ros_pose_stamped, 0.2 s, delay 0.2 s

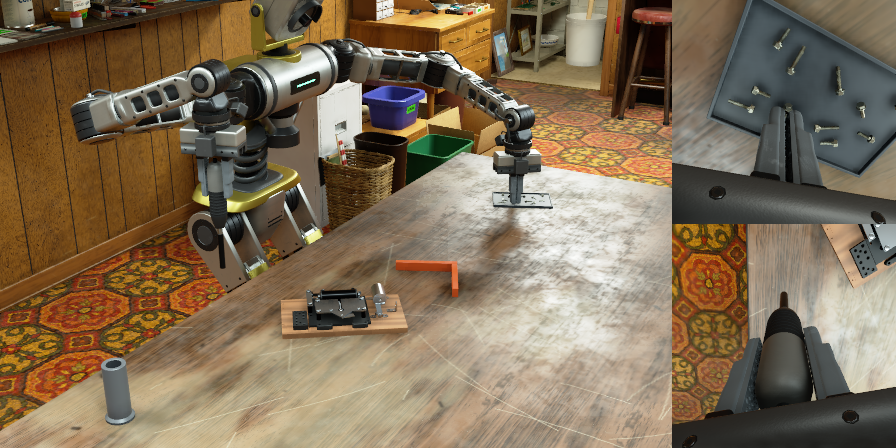R 237 -481 271, 0 0 -100, 96 27 0, 33. L 490 374 17, 2 -3 -100, 78 62 0, 2. Base. Camera 1278 -1694 853, -50 78 -38, 84 53 -2
right_pose: {position: {x: 0.2367, y: -0.4815, z: 0.2706}, orientation: {x: 0.603, y: 0.798, z: 0.000, w: 0.001}}
right_gripper: {position: 0.0327}
left_pose: {position: {x: 0.4903, y: 0.3740, z: 0.0166}, orientation: {x: 0.435, y: 0.900, z: -0.007, w: 0.017}}
left_gripper: {position: 0.0019}
base: {forward: 0.0000, left: 0.0000, turn_left: 0.000}

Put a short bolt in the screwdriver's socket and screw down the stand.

right_pose: {position: {x: 0.2713, y: -0.4254, z: 0.2746}, orientation: {x: 0.567, y: 0.824, z: -0.001, w: 0.001}}
right_gripper: {position: 0.0000}
left_pose: {position: {x: 0.4878, y: 0.3513, z: 0.0451}, orientation: {x: 0.516, y: 0.855, z: -0.033, w: 0.035}}
left_gripper: {position: 0.0000}
